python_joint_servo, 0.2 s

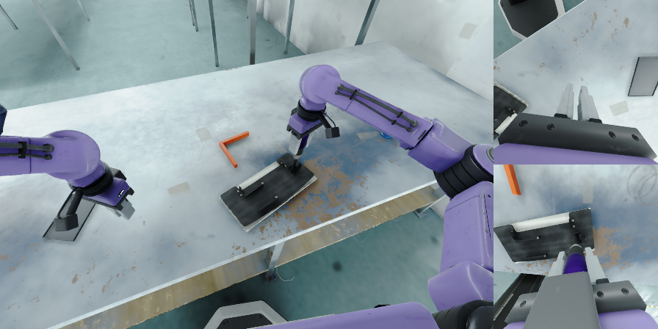R joints 84 48 101 92 -55 -116 52, 553 -228 151, 3 2 -100, 50 -87 0, 37. L joints 163 24 8 128 -24 -51 19, 398 250 152, 0 0 -100, 42 91 0, 14. Torso joints 683. Base. Camera 123 -10 632, 62 -8 -78, -14 -99 0
right.servo_j([1.473, 0.831, 1.756, 1.599, -0.961, -2.022, 0.909])
right.gripper.move(0.037)
left.servo_j([2.849, 0.414, 0.141, 2.232, -0.420, -0.896, 0.327])
left.gripper.move(0.014)
torso.move(0.683)
base.move(0.000, 0.000, 0.000)

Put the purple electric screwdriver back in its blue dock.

right.servo_j([1.486, 0.824, 1.744, 1.609, -0.964, -2.032, 0.931])
right.gripper.move(0.001)
left.servo_j([2.847, 0.414, 0.142, 2.229, -0.419, -0.897, 0.326])
